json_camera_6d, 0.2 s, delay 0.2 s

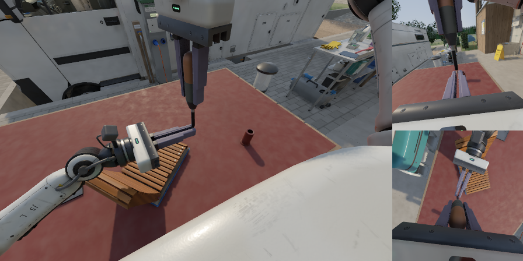R -9 -85 310, 0 64 77, -66 -58 48, 33. L -18 0 404, 86 -28 44, 50 66 -56, 7. Base. Head -25 50. Camera 552, 0 -64 -77
{"right": {"position": [-0.009, -0.085, 0.310], "rotation": [-0.753, 0.506, -0.421, -0.658, -0.578, 0.482], "gripper": 0.033}, "left": {"position": [-0.018, 0.000, 0.404], "rotation": [0.136, -0.693, -0.708, 0.500, 0.665, -0.555], "gripper": 0.007}, "base": [0.000, 0.000, 0.000], "head": [-0.438, 0.872]}

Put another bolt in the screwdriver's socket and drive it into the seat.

{"right": {"position": [-0.009, -0.088, 0.307], "rotation": [-0.753, 0.506, -0.421, -0.658, -0.580, 0.480], "gripper": 0.000}, "left": {"position": [-0.021, 0.001, 0.403], "rotation": [0.141, -0.693, -0.707, 0.500, 0.666, -0.554], "gripper": 0.010}, "base": [0.000, 0.000, 0.000], "head": [-0.437, 0.872]}
